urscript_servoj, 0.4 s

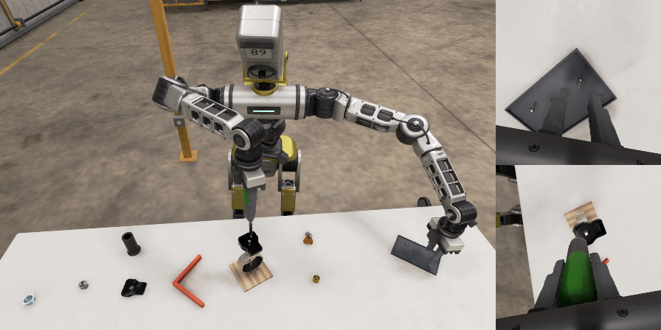R joints 124 10 -113 73 -53 86 -57, 477 -25 351, 1 0 -100, 93 38 1, 30. L joints 86 67 -122 53 -68 61 77, 421 589 46, 0 0 -100, 99 11 0, 26. Torso joints 414. Base. Camera 1024 25 944, -75 -7 -65, -7 100 -3
servoj([2.1631, 0.1662, -1.9678, 1.2706, -0.9306, 1.5075, -0.9908]) # right
rq_move(185) # right
servoj([1.4961, 1.1613, -2.1238, 0.9198, -1.1878, 1.0712, 1.3427]) # left
rq_move(195) # left
set_torso([0.414])
set_base([0.000, 0.000, 0.0000])

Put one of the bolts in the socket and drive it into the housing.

servoj([2.1551, 0.1676, -1.9707, 1.2781, -0.9376, 1.4972, -0.9858]) # right
rq_move(253) # right
servoj([1.4963, 1.1619, -2.1239, 0.9207, -1.1881, 1.0708, 1.3429]) # left
